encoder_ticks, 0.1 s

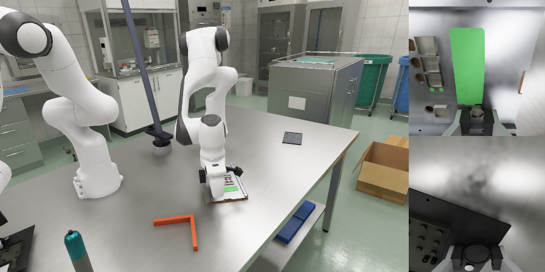R joints -44 21 -31 153 46 23 -30, 106 -716 22, 5 15 -99, -100 -2 -6, 32. L joints 60 39 -10 113 13 29 -88, 450 -101 27, 0 0 -100, 78 -63 0, 16. Camera 964 -655 585, -64 65 -41, 73 69 -5
1550,2293,1698,3788,2567,2304,1706,32,2736,2489,1932,3334,2197,2382,1048,16

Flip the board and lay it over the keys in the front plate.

1550,2295,1698,3787,2567,2303,1708,0,2736,2488,1932,3338,2197,2378,1048,0
